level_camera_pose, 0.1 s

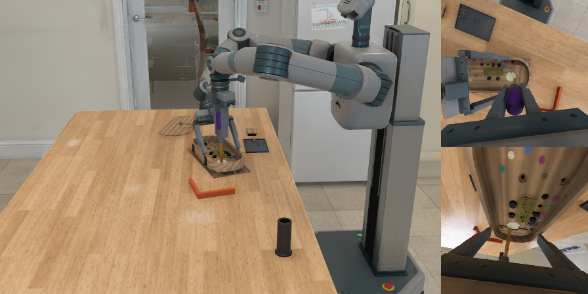R -5 734 1872, 26 70 -66, 93 0 37, 128. L -2 654 1830, 2 100 2, 53 0 -85, 34. Base. Camera 1562, 0 36 93, 100 1 0
R499683718526570434593500537128 L499663708502600502553500415034 B500500500

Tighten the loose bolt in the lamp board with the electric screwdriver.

L500664708502600501553500415024
